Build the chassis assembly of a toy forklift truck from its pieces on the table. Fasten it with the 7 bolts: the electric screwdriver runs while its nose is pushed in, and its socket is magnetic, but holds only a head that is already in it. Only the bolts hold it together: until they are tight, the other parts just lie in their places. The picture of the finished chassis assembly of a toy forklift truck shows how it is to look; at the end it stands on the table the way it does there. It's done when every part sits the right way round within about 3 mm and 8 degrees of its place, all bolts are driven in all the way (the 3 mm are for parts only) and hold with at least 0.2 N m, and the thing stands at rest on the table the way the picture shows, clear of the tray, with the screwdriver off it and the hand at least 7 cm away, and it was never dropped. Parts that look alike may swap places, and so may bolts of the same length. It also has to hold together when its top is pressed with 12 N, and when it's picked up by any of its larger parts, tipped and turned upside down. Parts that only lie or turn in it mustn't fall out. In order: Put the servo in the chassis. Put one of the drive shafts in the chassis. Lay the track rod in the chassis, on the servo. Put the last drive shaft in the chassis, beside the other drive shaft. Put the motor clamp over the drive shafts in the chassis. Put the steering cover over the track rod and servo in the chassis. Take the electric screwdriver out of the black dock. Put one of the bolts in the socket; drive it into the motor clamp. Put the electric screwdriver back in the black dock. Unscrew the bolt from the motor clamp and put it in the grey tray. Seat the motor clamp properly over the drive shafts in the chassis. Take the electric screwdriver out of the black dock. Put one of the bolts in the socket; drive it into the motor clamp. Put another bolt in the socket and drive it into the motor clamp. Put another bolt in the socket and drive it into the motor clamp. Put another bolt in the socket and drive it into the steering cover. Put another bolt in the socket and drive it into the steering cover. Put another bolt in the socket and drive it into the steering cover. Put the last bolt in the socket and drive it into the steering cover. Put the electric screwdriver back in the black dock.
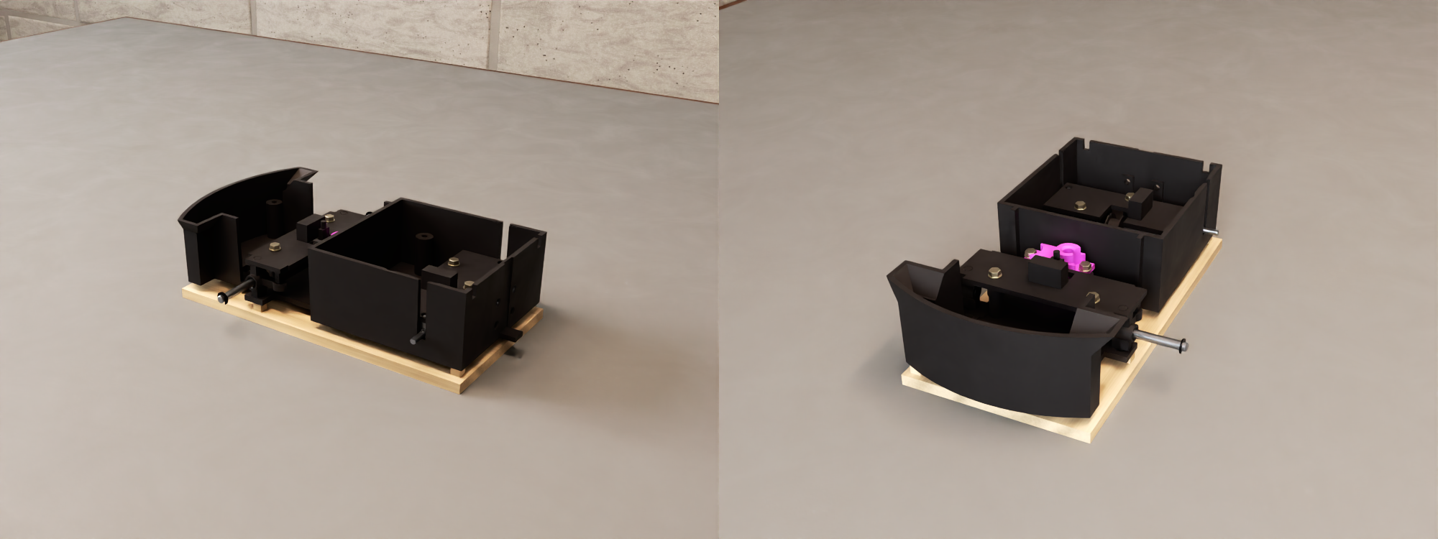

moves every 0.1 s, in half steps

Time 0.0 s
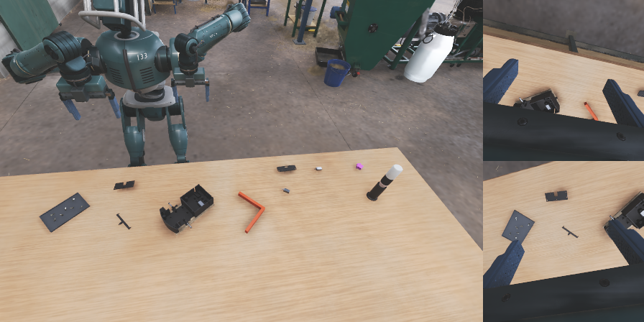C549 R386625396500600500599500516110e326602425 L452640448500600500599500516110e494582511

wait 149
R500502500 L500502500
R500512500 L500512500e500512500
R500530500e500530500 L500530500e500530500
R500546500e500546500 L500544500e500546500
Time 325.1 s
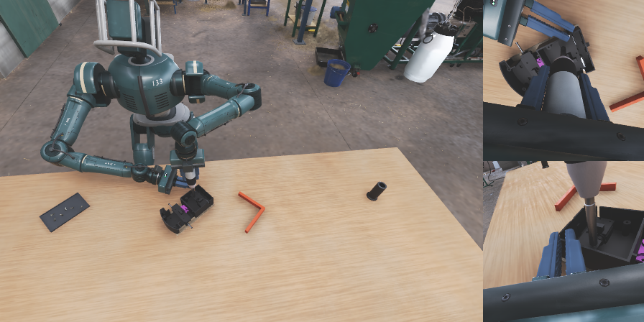C549 R457700386597521491491500400007e331671396 L457676377500600500599500516037e509622432

hold
L503508501
hold
L503510501
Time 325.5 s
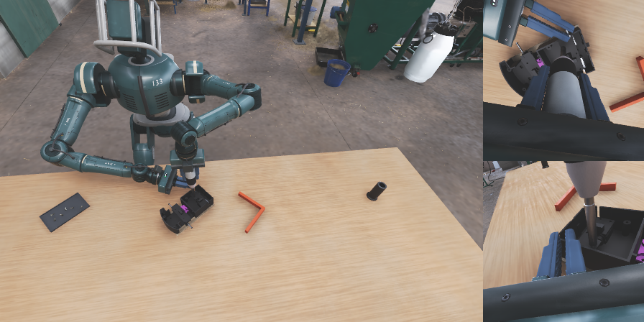C549 R457700386597521491491500400007e331671396 L457675377500600500599500516037e509622432

hold
hold
hold
hold
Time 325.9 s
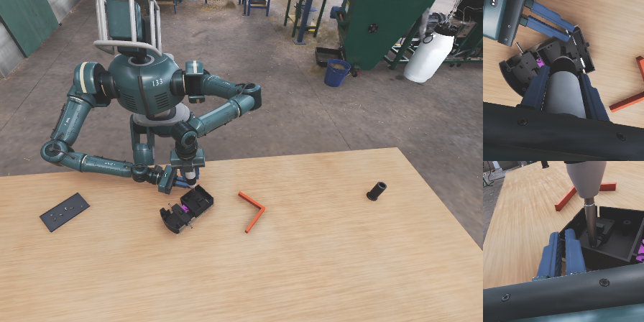C549 R457700386597521491491500400007e331671396 L457676377500600500599500516037e509622432

hold
hold
hold
hold
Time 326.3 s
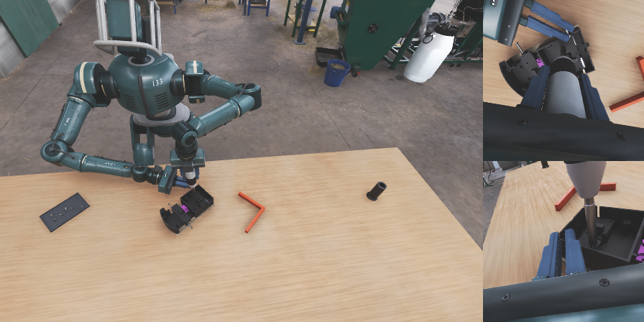C549 R457700386597521491491500400007e331671396 L457676377500600500599500516037e509622432

hold
L502508499
L502504499
L500500500
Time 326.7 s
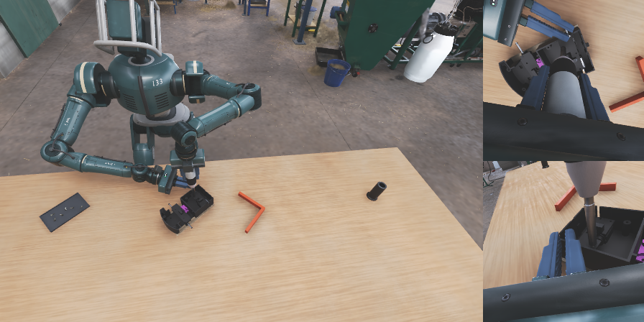C549 R457700386597521491491500400007e331671396 L457675377500600500599500516037e508622432

L500498500
L502496499
hold
hold
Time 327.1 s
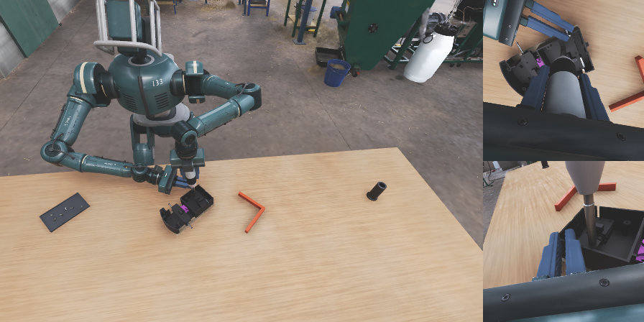C549 R457700386597521491491500400007e331671396 L458675377500600500599500516037e508622432

L500498500
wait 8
L501502502
L501506502
L503510501
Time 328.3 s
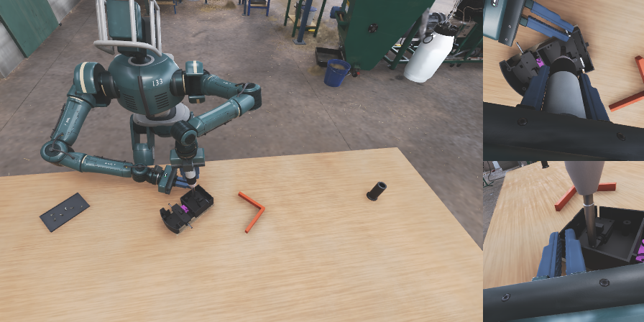C549 R457700386597521491491500400007e331671396 L458675377500600500599500516037e509622433

hold
L503510501
hold
hold
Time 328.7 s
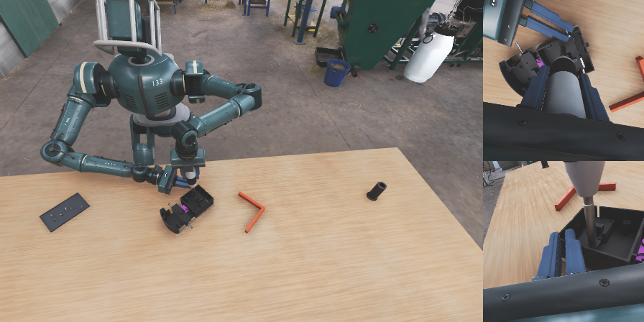C549 R457700386597521491491500400007e331671396 L458675377499600500599501516037e509622433

L502508499
hold
hold
L501510502
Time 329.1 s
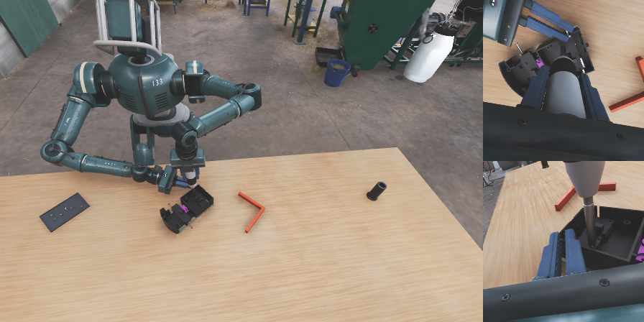C549 R457700386597521491491500400007e331671396 L458675377500600500599500516037e509622432

hold
hold
hold
L502508499
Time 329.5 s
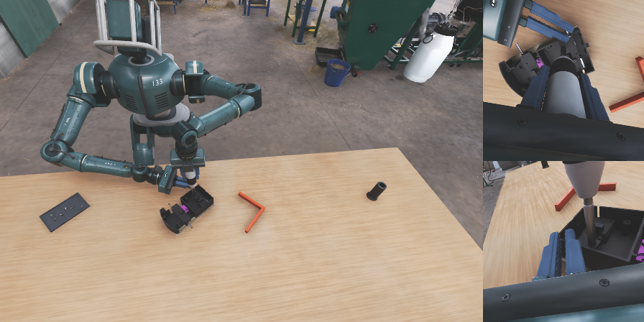C549 R457700386597521491491500400007e331671396 L458676377500600500599500516037e509622433

hold
L502510499
hold
hold
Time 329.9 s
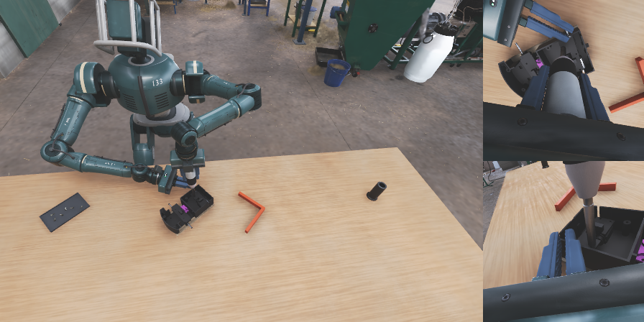C549 R457700386597521491491500400007e331671396 L458676377500600500599500517037e509622432

hold
hold
hold
hold
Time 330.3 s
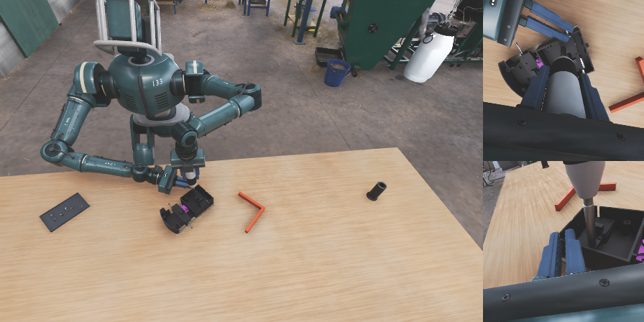C549 R457700386597521491491500400007e331671396 L458676377500600500599500516037e509622432

hold
L503510501
hold
hold
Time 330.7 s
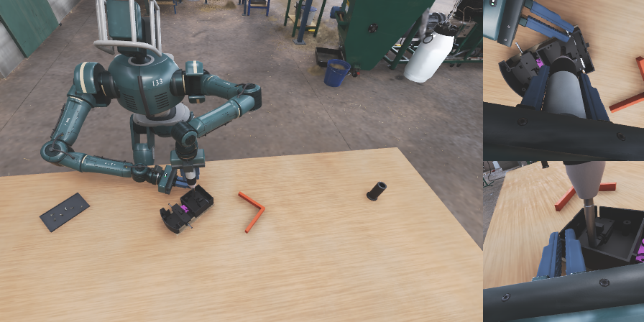C549 R457700386597521491491500400007e331671396 L458676377500600500599500516037e509622433

hold
hold
hold
hold
